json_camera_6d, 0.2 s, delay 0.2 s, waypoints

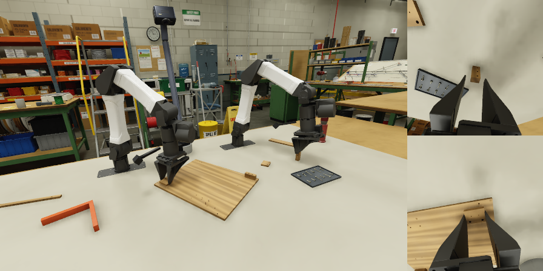R -141 165 691, 6 95 32, -80 -15 58, 38. L 420 64 824, 17 97 20, 74 -26 63, 38. Camera 1161, -5 -94 -33
{"right": {"position": [-0.141, 0.165, 0.691], "rotation": [-0.599, 0.290, -0.747, -0.799, -0.150, 0.582], "gripper": 0.038}, "left": {"position": [0.420, 0.064, 0.824], "rotation": [-0.657, -0.045, 0.752, 0.735, -0.257, 0.627], "gripper": 0.038}}

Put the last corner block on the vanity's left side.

{"right": {"position": [-0.141, 0.165, 0.690], "rotation": [-0.599, 0.289, -0.747, -0.799, -0.153, 0.581], "gripper": 0.029}, "left": {"position": [0.420, 0.067, 0.826], "rotation": [-0.659, -0.046, 0.751, 0.732, -0.267, 0.626], "gripper": 0.038}}
